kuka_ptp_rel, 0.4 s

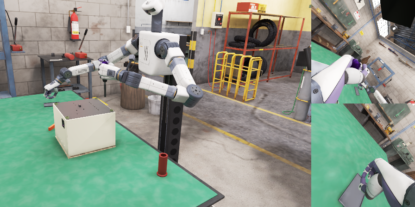R joints 45 40 -49 62 49 -38 2, 706 -361 56, 13 -9 -99, 97 21 11, 0, tips 18 39 106, 19 52 108, 7 43 68, -10 41 61, -21 40 55. L joints -2 54 7 115 138 -36 15, 483 234 414, -1 -100 9, -99 -1 -14, 0, tips 35 -64 102, 20 -38 67, 5 -37 67, -9 -33 63, -22 -31 61. Torso joints 739. Base. Camera 844 1512 655, -45 -83 -32, -89 46 5

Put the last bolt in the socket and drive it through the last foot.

R: PTP_REL {A1 -0.09, A2 2.86, A3 -1.36, A4 2.69, A5 19.79, A6 -0.99, A7 -25.57}
